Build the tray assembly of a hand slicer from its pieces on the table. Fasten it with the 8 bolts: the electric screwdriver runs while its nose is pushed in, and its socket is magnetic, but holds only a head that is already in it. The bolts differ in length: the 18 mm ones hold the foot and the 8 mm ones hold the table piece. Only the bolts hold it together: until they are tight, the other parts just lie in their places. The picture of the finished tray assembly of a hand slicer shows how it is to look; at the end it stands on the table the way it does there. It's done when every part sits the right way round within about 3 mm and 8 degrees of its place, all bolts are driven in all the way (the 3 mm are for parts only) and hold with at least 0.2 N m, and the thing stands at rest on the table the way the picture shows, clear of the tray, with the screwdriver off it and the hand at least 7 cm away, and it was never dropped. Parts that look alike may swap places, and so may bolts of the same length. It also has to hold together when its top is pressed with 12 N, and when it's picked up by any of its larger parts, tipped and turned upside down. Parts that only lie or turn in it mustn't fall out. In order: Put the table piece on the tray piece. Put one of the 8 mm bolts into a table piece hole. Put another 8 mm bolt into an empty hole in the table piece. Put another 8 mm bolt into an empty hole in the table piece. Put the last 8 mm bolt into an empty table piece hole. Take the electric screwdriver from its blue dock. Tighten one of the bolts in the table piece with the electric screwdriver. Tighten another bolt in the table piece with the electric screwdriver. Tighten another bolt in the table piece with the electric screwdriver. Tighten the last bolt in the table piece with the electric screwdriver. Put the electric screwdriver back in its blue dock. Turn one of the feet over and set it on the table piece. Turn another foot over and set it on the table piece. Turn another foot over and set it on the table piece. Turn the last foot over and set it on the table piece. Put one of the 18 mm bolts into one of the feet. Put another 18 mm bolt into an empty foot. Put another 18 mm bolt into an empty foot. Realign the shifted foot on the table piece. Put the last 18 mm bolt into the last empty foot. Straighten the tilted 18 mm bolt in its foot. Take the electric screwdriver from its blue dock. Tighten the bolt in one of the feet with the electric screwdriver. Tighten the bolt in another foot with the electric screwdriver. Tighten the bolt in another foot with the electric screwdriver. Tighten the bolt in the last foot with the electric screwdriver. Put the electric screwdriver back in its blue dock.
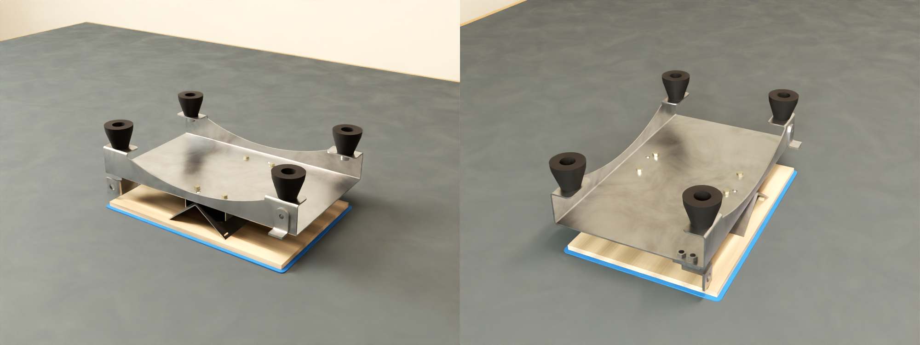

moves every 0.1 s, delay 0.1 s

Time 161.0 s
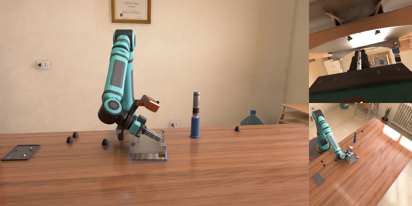C512 R507588501587549502499499600006

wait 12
R500500501
R500502500
R500503500
R500503501
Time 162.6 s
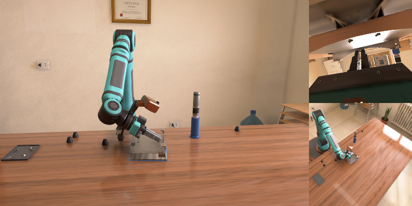C512 R507589500587549502499499600006

R500502502
hold
R500500501
R501500501
